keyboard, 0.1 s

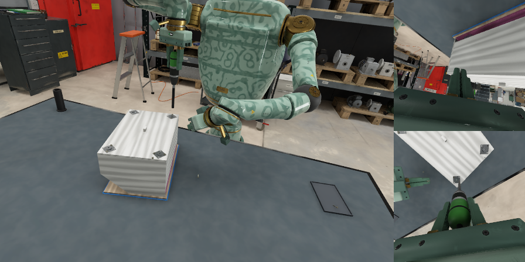R -62 208 817, 1 100 0, -80 0 60, 35. L 20 397 705, -48 64 61, -79 0 -62, 2. Base. Camera 574, 5 51 86, 100 -10 0

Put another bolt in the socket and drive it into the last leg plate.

R> r3 x10 L> x1
